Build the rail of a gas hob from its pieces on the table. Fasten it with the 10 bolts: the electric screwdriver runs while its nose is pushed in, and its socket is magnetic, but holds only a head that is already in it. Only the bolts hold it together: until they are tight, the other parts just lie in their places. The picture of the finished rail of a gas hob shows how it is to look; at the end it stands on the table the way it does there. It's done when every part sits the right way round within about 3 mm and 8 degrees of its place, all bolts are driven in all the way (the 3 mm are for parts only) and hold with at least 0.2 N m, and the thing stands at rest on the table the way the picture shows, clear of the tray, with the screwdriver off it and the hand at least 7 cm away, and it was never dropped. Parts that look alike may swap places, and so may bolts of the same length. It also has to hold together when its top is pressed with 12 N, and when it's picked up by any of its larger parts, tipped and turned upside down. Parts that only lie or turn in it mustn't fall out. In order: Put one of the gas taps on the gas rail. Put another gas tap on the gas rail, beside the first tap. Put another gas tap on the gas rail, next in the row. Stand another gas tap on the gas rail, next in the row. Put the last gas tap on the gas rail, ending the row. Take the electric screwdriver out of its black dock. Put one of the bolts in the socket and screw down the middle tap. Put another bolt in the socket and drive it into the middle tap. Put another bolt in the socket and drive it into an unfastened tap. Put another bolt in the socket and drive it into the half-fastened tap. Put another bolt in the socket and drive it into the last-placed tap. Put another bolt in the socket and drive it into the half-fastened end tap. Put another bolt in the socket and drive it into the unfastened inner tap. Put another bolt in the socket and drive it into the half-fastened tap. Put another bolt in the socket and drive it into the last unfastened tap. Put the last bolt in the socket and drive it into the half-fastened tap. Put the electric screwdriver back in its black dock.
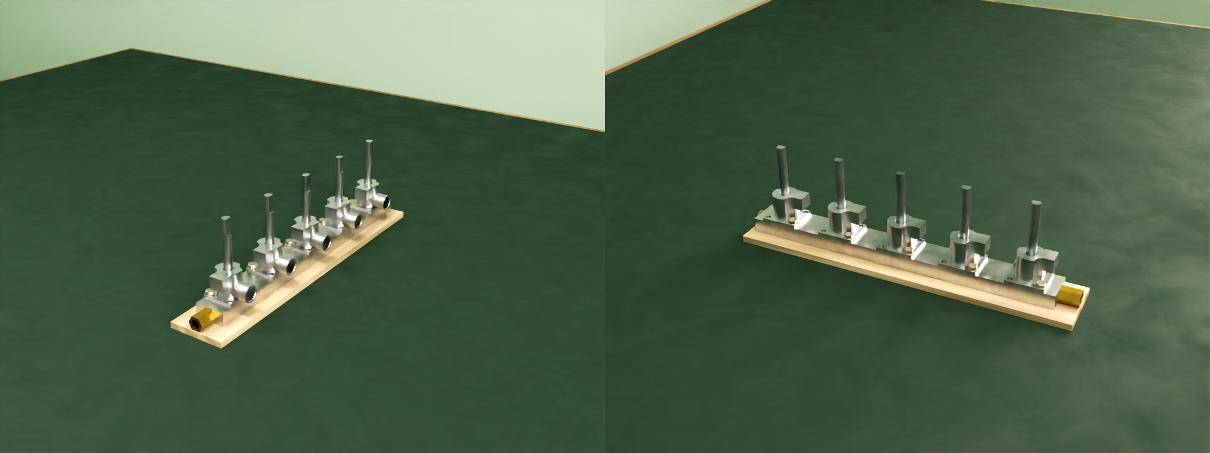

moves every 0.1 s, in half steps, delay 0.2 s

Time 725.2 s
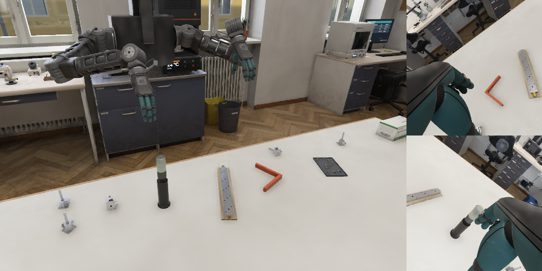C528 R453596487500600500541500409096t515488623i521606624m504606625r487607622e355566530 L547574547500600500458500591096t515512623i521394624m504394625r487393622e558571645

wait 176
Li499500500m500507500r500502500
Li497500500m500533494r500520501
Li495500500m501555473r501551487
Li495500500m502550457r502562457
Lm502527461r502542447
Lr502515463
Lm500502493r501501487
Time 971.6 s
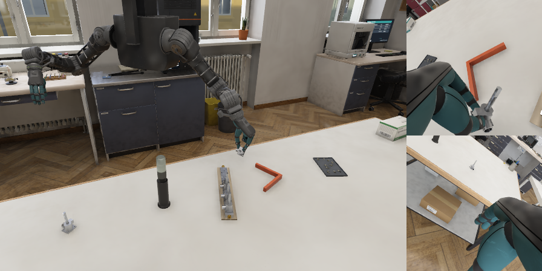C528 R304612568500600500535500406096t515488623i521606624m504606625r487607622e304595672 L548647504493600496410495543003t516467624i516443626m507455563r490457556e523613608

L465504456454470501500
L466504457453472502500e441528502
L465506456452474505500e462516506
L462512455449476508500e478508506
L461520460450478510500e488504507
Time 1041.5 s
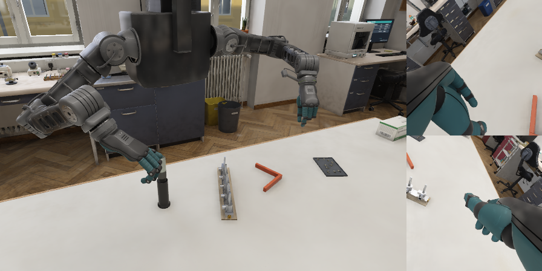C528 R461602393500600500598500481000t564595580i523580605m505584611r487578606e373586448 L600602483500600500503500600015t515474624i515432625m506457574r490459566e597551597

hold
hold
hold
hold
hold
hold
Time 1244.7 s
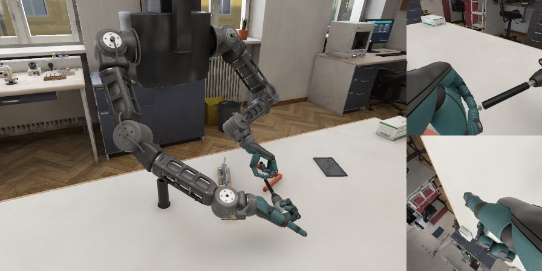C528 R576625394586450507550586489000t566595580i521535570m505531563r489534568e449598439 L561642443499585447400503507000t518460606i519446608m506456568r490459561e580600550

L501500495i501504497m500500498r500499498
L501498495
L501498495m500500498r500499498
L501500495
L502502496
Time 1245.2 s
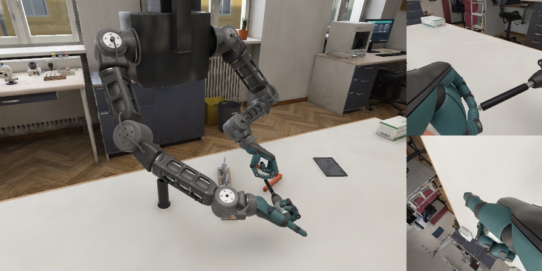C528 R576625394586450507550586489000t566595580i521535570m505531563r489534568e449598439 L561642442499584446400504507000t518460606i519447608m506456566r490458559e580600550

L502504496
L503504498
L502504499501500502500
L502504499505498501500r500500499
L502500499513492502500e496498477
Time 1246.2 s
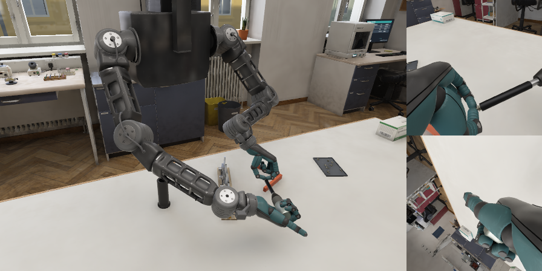C528 R576625394586450507550586489000t566595580i522535570m505531563r489534568e450598439 L561642442501593463400499496000t517460606i519447608m506456565r490458557e577601541

L505498501501504534500t501497499
L506500503499504538500
L504500500497506539500
L506502499498506536500e516492523
L505502497498506536500i500503498
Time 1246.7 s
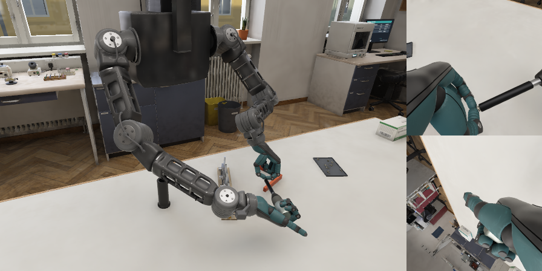C528 R576625394586450507550586489000t566595580i522535570m505531563r489534568e450598439 L561642442470588464406467500000t518460606i519447607m506456565r490458557e579601546

L507502496498504536500
L503502498499504538500
L504502500499506538500
L504500500498506536500
L504500500498506536500
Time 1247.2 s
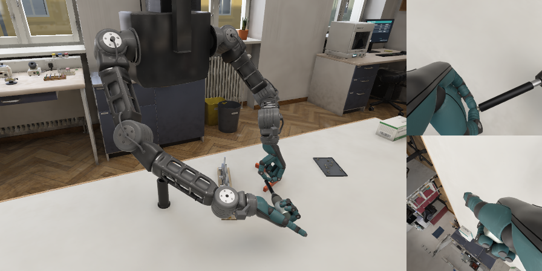C528 R576625394586450507550586489000t566595580i522535570m505531563r489534568e450598439 L561642442440572465422437504000t518461607i519447607m506456565r490458557e581600550

L502500499499504526500
hold
L499498498499500503500
Lt501496498
hold
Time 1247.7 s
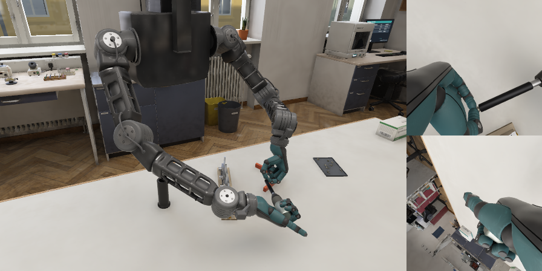C528 R576625394586450507550586489000t566595580i522535570m505531563r489534568e450598439 L561641442429562465433426507000t518461607i519447607m506456565r490458557e581600552

hold
hold
Li501503499
hold
hold
hold
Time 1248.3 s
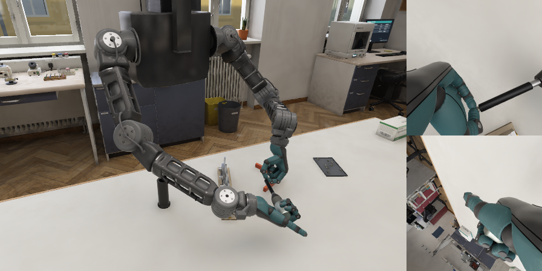C528 R576625394586450507550586489000t566595580i522535570m505531563r489534568e450598439 L561641442429562465433426507000t518461607i519447607m506456565r490458557e581600552

Li500502499
hold
Lt501496497
hold
hold
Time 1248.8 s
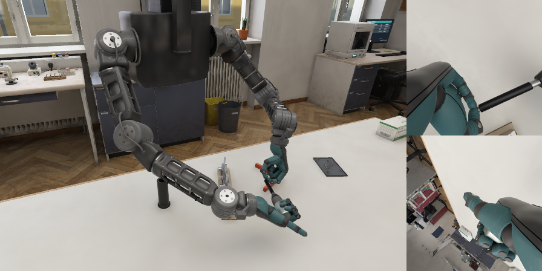C528 R576625394586450508550586489000t566595580i522535570m505531563r489534568e450598439 L561641442429562465433426507000t518461607i519447607m506456565r490458557e581600552

hold
hold
Lt501497498i500501500r500500501
L500500500m500500501r500501502
L501500506m500500502r500501503
L501502513t500498499i500501500m500500503
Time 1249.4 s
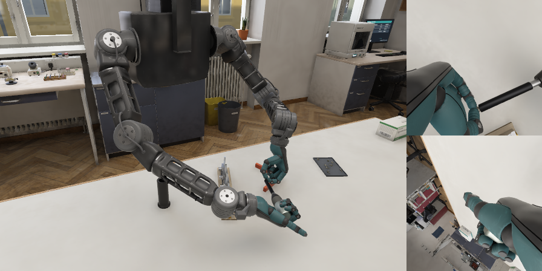C528 R576625394586450507550586489000t566595580i522535570m505531563r489534568e450598439 L561641442429562465433426507000t518460606i519447608m506456565r490458558e581600552

L499504522m500500503r500500502
L496504525r500500502
L497502523i500501499m500500502e509492523
L497500515t500499499
Lm500500502r500501501
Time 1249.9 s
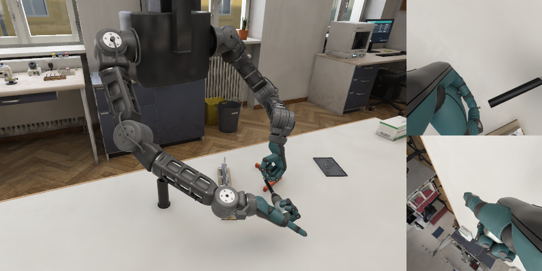C528 R576625394586450507550586489000t566595580i522535570m505531563r489534568e450598439 L560642448429562465433426507000t518460606i519446608m506456569r490459561e582599557

hold
hold
Lr500500501
hold
hold
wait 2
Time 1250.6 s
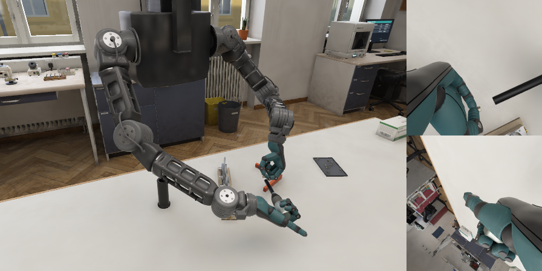C528 R576625394586450507550586489000t566595580i522535570m505531563r489534568e450598439 L560642448429562465433426507000t518460606i519446608m506456570r490459563e582599558

Lt500499500
hold
hold
hold
hold
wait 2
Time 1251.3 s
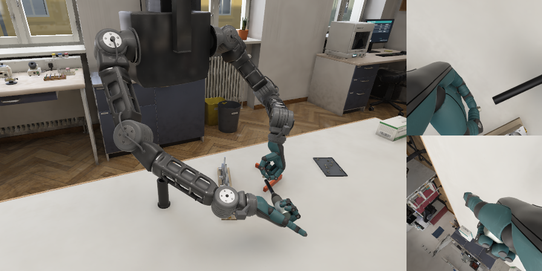C528 R576625394586450507550586489000t566595580i522535570m505531563r489534568e450598439 L560642448429562465433426507000t518460606i519446608m506456570r490459563e582599558

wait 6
L500500500500500496500t500498499
L500500500498498489500i500502499m500500499r500500499
L500500500495498480500r500500498
L502502499494498473500m500500498
L501502497494498469500
L501500497493496467500r500499499
L499502498493496467500
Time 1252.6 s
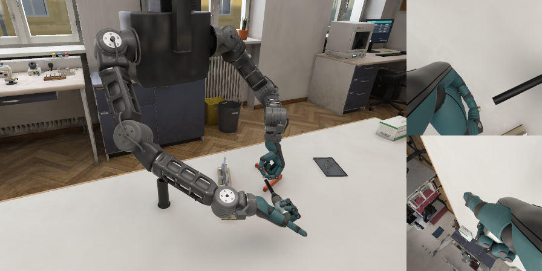C528 R576625394586450507550586489000t566595580i522535570m505531563r489534568e450598439 L561642448441571462422438508000t518460606i519446608m507456569r490459561e582599559

L499502498493496467500
L498502497493498467500
L498502497493498467500
L499502498493496467500
L499502498493496467500
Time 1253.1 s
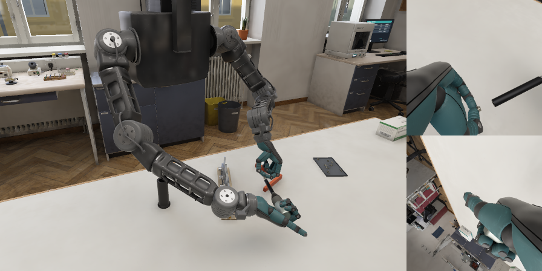C528 R576625394586450507550586489000t566595580i522535570m505531563r489534568e450598439 L561643447465583456406466509000t518460606i519446608m507456568r490458560e580601558

L496502498493498467500
L498502497494496469500
L499502498494496473500e494506490
L501502497494498478500
L502502499496500486500
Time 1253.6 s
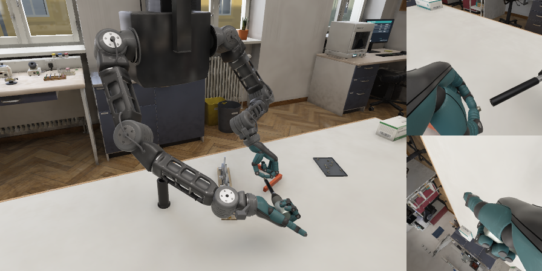C528 R576625394586450507550586489000t566595580i522535570m505531563r489534568e450598439 L562644446492586449400495507000t518460606i519446608m507456568r490458560e576604556

hold
hold
hold
hold
hold
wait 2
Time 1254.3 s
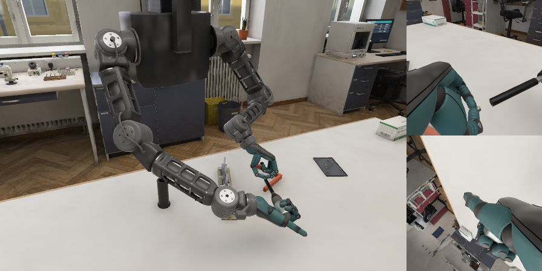C528 R576625394586450507550586489000t566595580i522535570m505531563r489534568e449598439 L562644446499585448400503507000t518460606i519446608m507456568r490458560e576604556

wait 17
L500498496496500500500
L497494495491500501500
L496492493488500500500
L497492490487500501500
L498494489490500499500
L499496491
hold
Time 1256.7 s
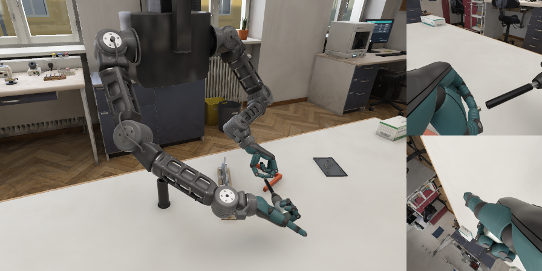C528 R576625394586450507550586489000t566595580i522535570m505531563r489534568e449598439 L562642444499580440400504507000t518460606i519446608m507456568r490458560e575604557

hold
hold
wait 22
Lt499497498
hold
hold
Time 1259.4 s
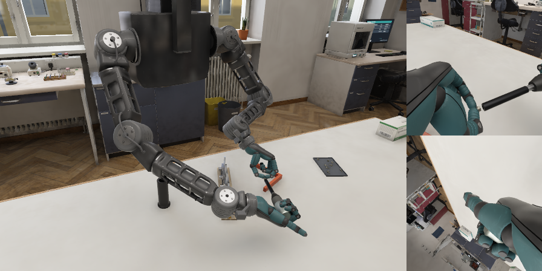C528 R576625394586450507550586489000t566595580i522535570m505531563r489534568e449598439 L561642443500580440400505507000t518460606i519446608m507456568r490458560e575604556

Lt500498499
Lt501497498
L499500498t501496498i501503499m500500498r500500499
L500500496r500500498
L501500495m500500497
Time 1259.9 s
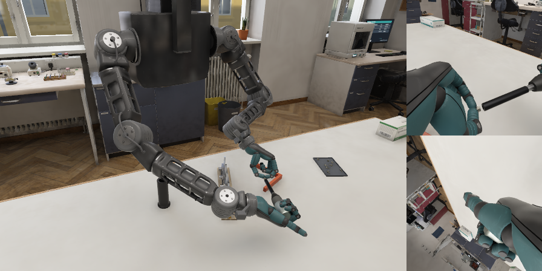C528 R576625394586450507550586489000t566595580i522535570m505531563r489534568e449598439 L561642443500580440400505507000t517460606i519446608m507456568r490458560e575604556

L501498495i500503498r500499498
L501498495m500499498
hold
L501502497
L502502499
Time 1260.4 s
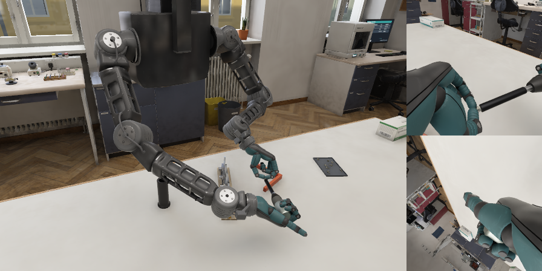C528 R576625394586450507550586489000t566595580i522535570m505531563r489534568e449598439 L562642442500580440400505507000t517460606i519446608m507456565r490457558e575605555

L503504498
L503504498
L503504498503498501500
L502502499507496500500
L501498497513492502500
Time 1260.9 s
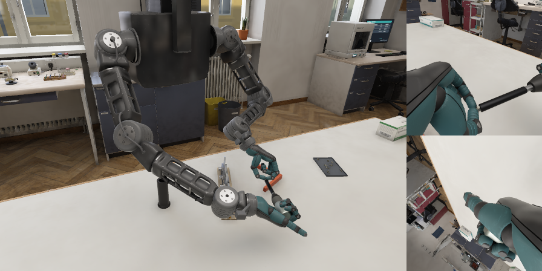C528 R576625394586450507550586489000t566595580i522535570m505531563r489534568e450598439 L562642441500580440400504507000t517460606i519446608m507455564r490457558e575605555

L498496497520488502500
L497494495523486503500
L497492495524486505500
L500494496516492516500e495498475
L503498498505500529500
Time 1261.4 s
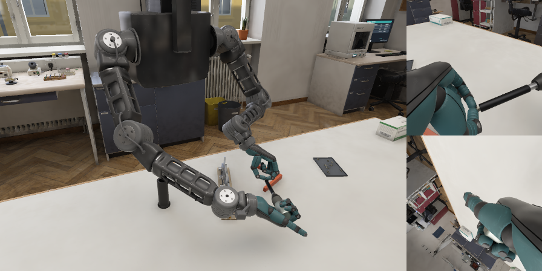C528 R576625394586450507550586489000t566595580i522535570m505531563r489534568e450598439 L562642442503589455400501496000t517460606i519446608m507455564r490457558e571607546

L507500500499504535500
L505500501499506538500
L503498498497506539500
L503498498496506537500
L504500500498506536500e514494517
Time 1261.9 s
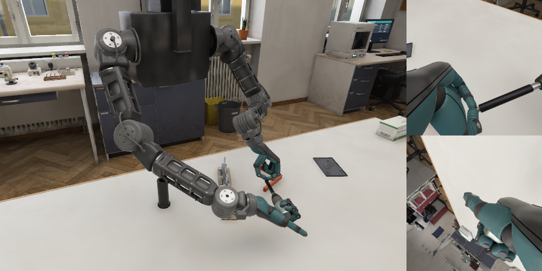C528 R576625394586450507550586489000t566595580i522535570m505531563r489534568e450598439 L561642442477587457403474498000t517460606i519446608m507455564r490457558e573606550

L505502501499506538500
L504502500499504538500t501496498
L502502499498504536500
L502502499498506536500
L503502498498506536500
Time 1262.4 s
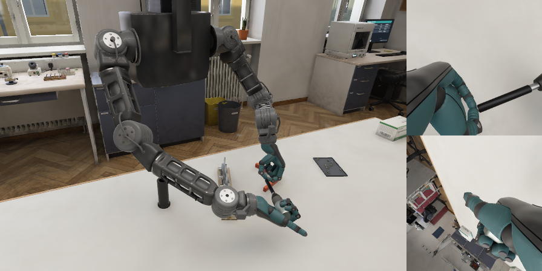C528 R577625394586450507550586489000t566595580i522535570m505531563r489534568e449598439 L561642441447573457418443503000t517460606i519446608m507455564r490457558e575605554

L503500498500504523500
L502500499
hold
hold
hold
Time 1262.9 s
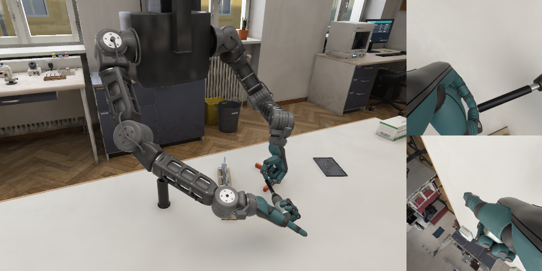C528 R576625394586450507550586489000t566595580i522535570m505531563r489534568e449598439 L561641441432560458432427506000t517460606i519446608m507455564r490457558e575605554

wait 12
Lt501497498i500502499
Lm500501501r500501501
L501500502t501498499i500501500m500501502
L501500506m500501503r500501502
L500500516m500500503r500501502
L499502526t500499499m500500503r500500502
L500504528r500500502
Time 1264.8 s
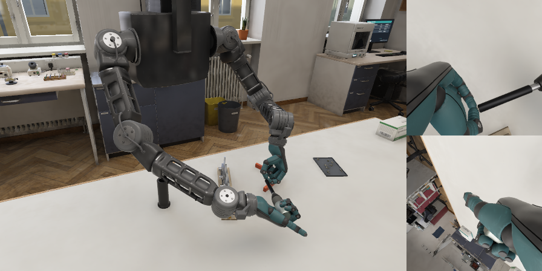C528 R576625394586450507550586489000t566595580i522535570m505531563r489534568e449598439 L561641442432560458431427506000t518460606i519446608m507456567r490459559e575605556

L499504522m500500502r500500502
L498502513i500501499
L500498496
Lm500500501r500500501
L501500495
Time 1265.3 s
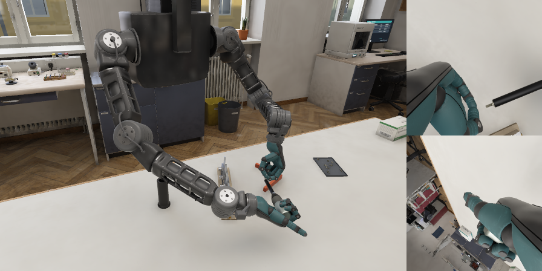C528 R576625394586450507550586489000t566595580i522535570m505531563r489534568e449598439 L560642447432561458431427506000t518459606i519447608m507456570r490459562e575604560

hold
hold
hold
hold
hold
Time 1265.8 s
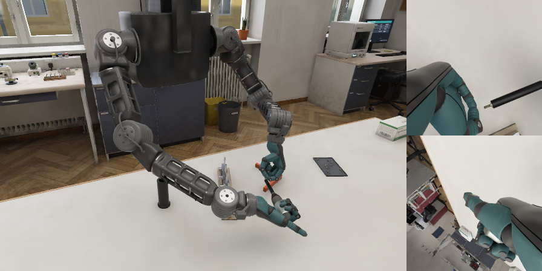C528 R576625394586450507550586489000t566595580i522535570m505531563r489534568e449598439 L561642447432561458431427506000t518459606i519447608m507457570r490459563e575604560

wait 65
L501498502497506499500t500501500i500499500m500500501r500501501
L502498503495514496500t500503500i500497500m499500502r500501502
L501498506489526493500t499505501i499495500r500501503
R501498502 L500496507483538491500m500500502
R497496511496498498500 L499496510481546488500m500500502
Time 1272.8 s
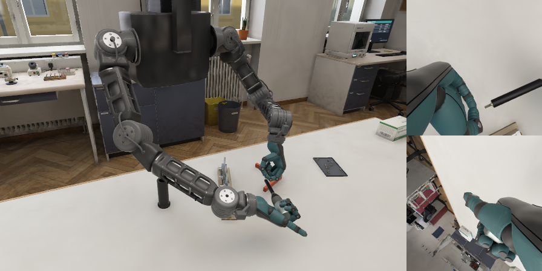C528 R576625394586450507550586489000t566595580i522535570m505531563r489534568e449598439 L561642447430561463431430517000t518462606i519444607m506457572r490460565e577603561

R490492522490494494500 L500496512479550487500t500501500
R477484541481488490500 L500496512479550487500
R467476558470484485500 L499494510479550487500
R463474572466480481500 L499494510479552487500
R463472579463478480500 L500494512479552487500
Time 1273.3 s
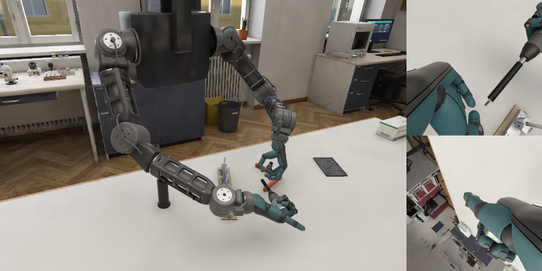C528 R573622401583447518556581483000t566595580i522535570m505531563r489534568e443602442 L560641451425564482439443555001t517465606i518442608m506457574r490460566e582599565

R464468581462476478500e462520518 L500492512479550487500
R461466580462476478500 L499494510479550487500
R462464582462476478500 L495496512479552487500
R462464582459476477500e468508509 L495494512478552485500
R461464585459476477500 L496494514479552487500
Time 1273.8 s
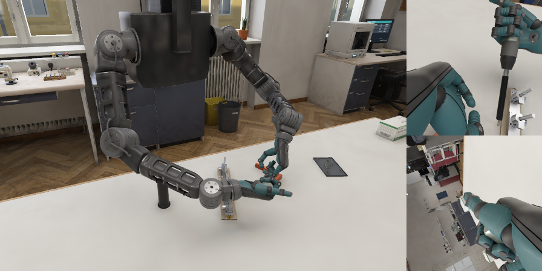C528 R562614424565445553575560471000t566595580i522535570m505531562r489534568e432608447 L560640455430572504467463587001t517465606i518442608m506457574r490460566e586595565

R460464583462476478500 L498494513479550487500
R461464585462476478500e472500500 L498494513479550487500
R465462587462478478500 L496494514480552486500
R470462591460476479500 L495494512479552487500
R474460591460476479500 L496496514479550487500
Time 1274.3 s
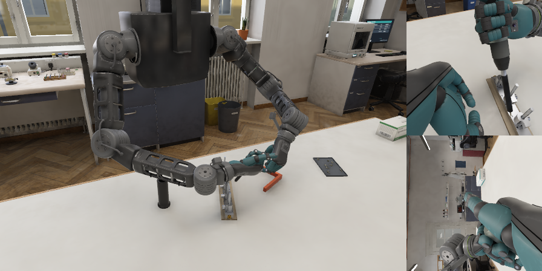C528 R551605448540460582590532472000t566595580i522535570m505531562r489534568e424609449 L560638459446582518509484598001t517465606i518442608m506457574r490460566e588593563

R470460589462476478500e488492486 L496496514480550486500
R461466585462478478500 L496494514481548488500
R458484568467482482500 L496494509485536490500
R463506552476486486500 L498498508490524494500
R472528532486490492500 L500498504495512496500
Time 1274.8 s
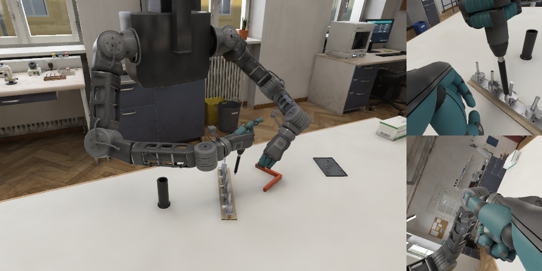C528 R541596473516487598599505485000t566595580i522535570m505531562r489534568e420608447 L559637463466591522551498586001t517465606i518442608m506457574r490460566e589592560

R481542515 L501498502499504498500
R488540503
R495526499498500501500
R499512498497500499500
hold
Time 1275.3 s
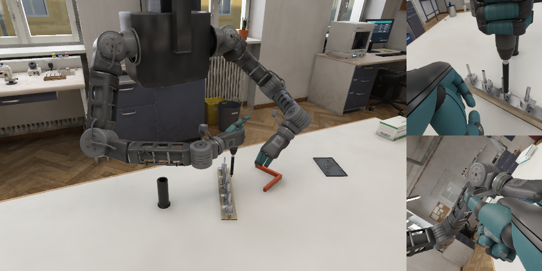C528 R534605479510495599599499490000t566595580i522535570m505531562r489534568e417609450 L559637464470593522558499581001t517465606i518442608m506457574r490460566e589592560

R500500500
hold
hold
hold
hold
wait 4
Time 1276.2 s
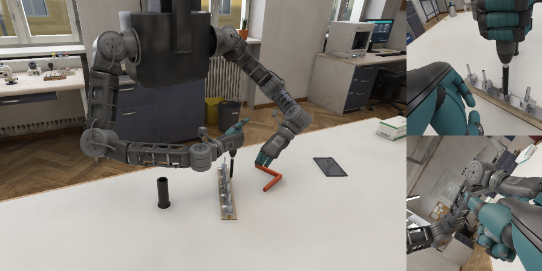C528 R534606479510495599599499490000t566595580i522535570m505531562r489534568e417609450 L559637463470593522558499582001t517465606i518442608m506457574r490460566e589592560

hold
hold
hold
hold
hold
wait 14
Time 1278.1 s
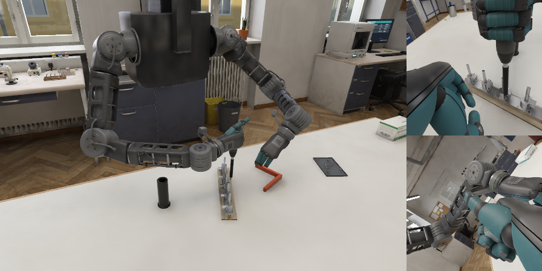C528 R534606479510495599599499490000t566595580i522535570m505531562r489534568e417609450 L559637463470593522558499582001t517465606i518442608m506457574r490460566e589592560

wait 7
R497502499
R495504499
R495508499
R495508499500500500500
R496510498502500499500
R495512496
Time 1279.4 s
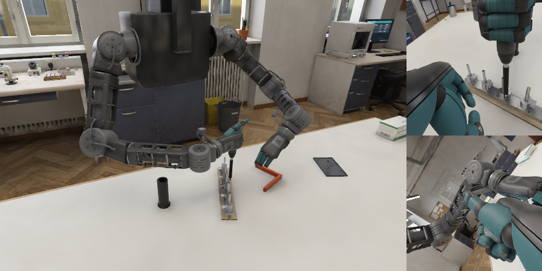C528 R533607478510495599599499490000t566595580i522535570m505531562r489534568e416610451 L559637463470593522558499582001t517465606i518442608m506457574r490460566e589592560

R495512496501500497500
R496510498
R499508498
R501508497e501498495
R499506498
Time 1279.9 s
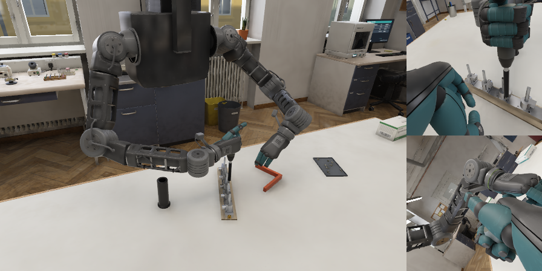C528 R532610478510494599599498490000t566595580i522535570m505531562r489534568e416611452 L559637463470593522558499582001t517465606i518442608m506457574r490460566e589592560

R498504497
R496504498
R496504498
R498504497
R499504498
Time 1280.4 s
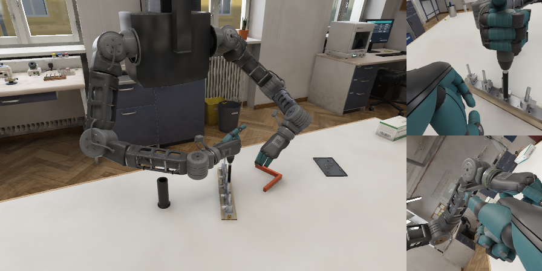C528 R532612477510494599599498490000t566595580i522535570m505531562r489534568e415610452 L559637463470593522558499582001t517465606i518442608m506457574r490460566e589592560

R500504500
R500504500
R499502498
hold
hold
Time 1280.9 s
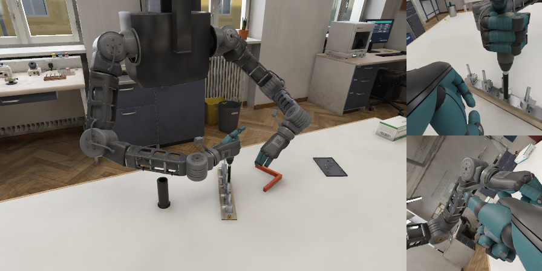C528 R531613477510493599599497490000t566595580i522535570m505531562r489534568e416611452 L559637463470593522558499582001t517465606i518442608m506457574r490460566e589592560

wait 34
R502502503497500502500
R505504509495500503500
R508506509493500504500
R507506508494500506500
R503508505
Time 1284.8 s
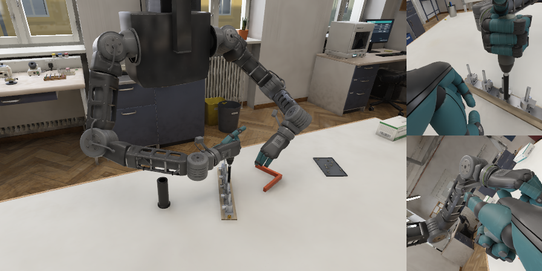C528 R532614478510496599599499490000t566595580i522535570m505531562r489534568e416610452 L559637463470593522558499582001t517465606i518442608m506457574r490460566e589592560

R500508500
R500508500
R500508500
R500510500i500502493
Rr499502494
